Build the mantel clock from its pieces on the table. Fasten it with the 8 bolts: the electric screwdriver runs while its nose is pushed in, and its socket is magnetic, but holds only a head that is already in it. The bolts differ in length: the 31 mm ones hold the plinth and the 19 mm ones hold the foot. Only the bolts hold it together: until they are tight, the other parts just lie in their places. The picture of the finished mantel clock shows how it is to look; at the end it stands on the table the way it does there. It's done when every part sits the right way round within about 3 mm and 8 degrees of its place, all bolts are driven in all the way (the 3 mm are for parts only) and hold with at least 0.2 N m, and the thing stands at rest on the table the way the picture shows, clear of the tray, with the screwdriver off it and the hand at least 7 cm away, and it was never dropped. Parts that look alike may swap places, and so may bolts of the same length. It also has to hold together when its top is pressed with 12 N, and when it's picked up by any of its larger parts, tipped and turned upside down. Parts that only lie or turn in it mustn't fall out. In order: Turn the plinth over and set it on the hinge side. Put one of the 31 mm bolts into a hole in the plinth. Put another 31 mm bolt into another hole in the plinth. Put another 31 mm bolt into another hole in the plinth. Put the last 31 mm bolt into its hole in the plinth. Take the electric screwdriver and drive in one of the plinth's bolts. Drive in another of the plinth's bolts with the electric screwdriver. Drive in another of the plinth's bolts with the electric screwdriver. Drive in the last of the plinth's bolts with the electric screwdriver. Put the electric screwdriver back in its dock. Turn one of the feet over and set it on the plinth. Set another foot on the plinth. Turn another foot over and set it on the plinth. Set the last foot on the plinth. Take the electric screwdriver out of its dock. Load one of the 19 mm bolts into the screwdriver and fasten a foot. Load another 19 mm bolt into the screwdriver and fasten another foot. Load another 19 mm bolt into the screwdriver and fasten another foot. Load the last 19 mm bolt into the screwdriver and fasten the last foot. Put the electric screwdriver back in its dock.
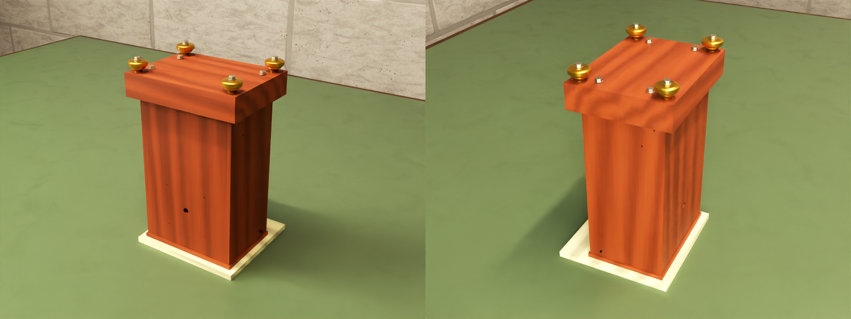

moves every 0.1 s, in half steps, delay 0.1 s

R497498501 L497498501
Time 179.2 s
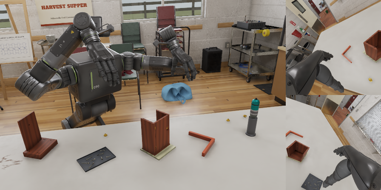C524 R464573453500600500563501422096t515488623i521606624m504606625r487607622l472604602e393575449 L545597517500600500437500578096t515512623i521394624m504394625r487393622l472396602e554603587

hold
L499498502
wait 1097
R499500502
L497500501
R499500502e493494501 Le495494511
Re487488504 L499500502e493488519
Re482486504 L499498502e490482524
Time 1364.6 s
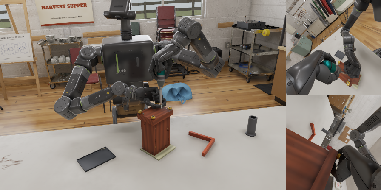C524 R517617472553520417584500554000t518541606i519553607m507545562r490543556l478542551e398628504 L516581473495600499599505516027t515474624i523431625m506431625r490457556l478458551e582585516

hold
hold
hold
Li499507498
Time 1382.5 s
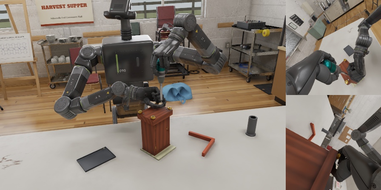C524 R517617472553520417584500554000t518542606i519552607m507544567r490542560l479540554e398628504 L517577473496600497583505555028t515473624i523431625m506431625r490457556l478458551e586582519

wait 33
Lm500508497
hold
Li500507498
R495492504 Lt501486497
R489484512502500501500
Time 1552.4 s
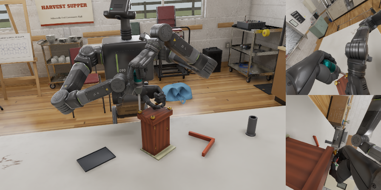C524 R517618471558550436574501568000t517537606i518557608m506543574r490540566l479539560e400615495 L492585465495600498580505560026t515472624i524433625m506430626r490457556l479458551e570583508

L501510503m500517493
hold
L502510501t501471489
Lm500517494
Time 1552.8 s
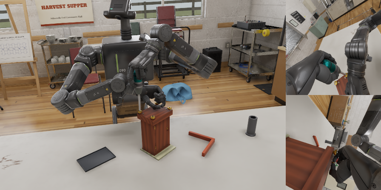C524 R517618471558550436574501568000t517537606i518557608m506543574r490540566l479539560e400615495 L492585465495600498580505560025t515472624i524433625m506430625r490457556l479458551e571584508

L500508500
L499496502
Lt502471489
hold
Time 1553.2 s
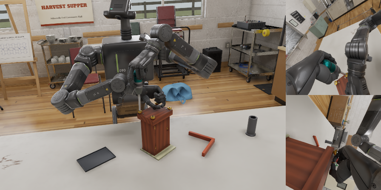C524 R517618471558550436574501568000t517537606i518557608m506543574r490540566l479539560e400615495 L492584465495600498580505560026t515472624i524433625m507430625r490457556l479458551e570583508

hold
hold
hold
hold
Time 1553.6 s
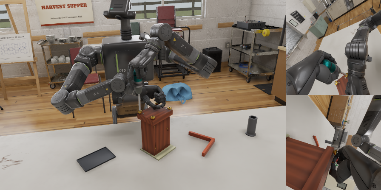C524 R517618471558550436574501568000t517537606i518557608m506543574r490540566l479539560e400615495 L492584465495600498580505560026t515472624i524433625m507430626r490457556l479458551e570583508

L499500502
hold
hold
Lt503471489
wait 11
Lt503471489
hold
hold
hold
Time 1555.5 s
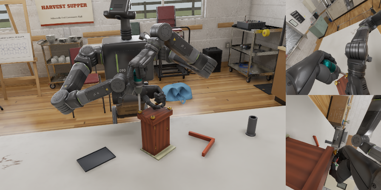C524 R517618471558550436574501568000t517537606i518557608m506543574r490540566l479539560e400615495 L492584465495600498580505560026t515472624i524433625m507430626r490457556l479458551e570583508

hold
hold
hold
Lt504471489
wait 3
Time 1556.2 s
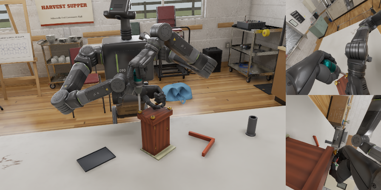C524 R517618471558550436574501568000t517537606i518557608m506543574r490540566l479539560e400615495 L492584465495600498580505560026t516472624i524433625m507430626r490457556l479458551e570583508

Lt502471489
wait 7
Lt501471489
hold
hold
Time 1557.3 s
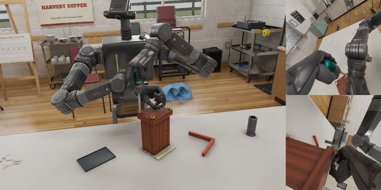C524 R517618471558550436574501568000t517537606i518557608m506543574r490540566l479539560e400615495 L492584465495600498580505560026t516472624i524433625m507430626r490457556l479458551e570583508

R499500502
R499506502
R499510502
R499508502
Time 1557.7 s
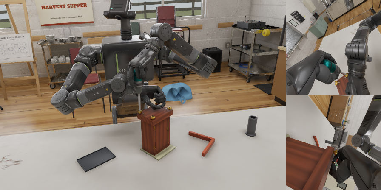C524 R517618471558550436574501568000t517537606i518557608m506543574r490540566l479539560e400615496 L492584465495600498580505560026t516472624i524433625m507430626r490457556l479458551e570583508

R499510502
L502500501
hold
R499510502
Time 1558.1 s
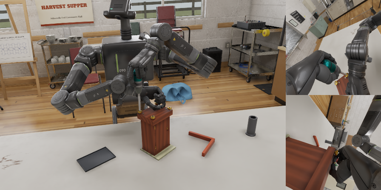C524 R517619471559549436574500568000t517537606i519556608m506543574r490540566l479539560e400616496 L492584465496600498580505560026t516472624i524433625m507430626r490457556l479458551e570583508

hold
Rt501500500
hold
Ri500501500 Lm499517493
L498500499
hold
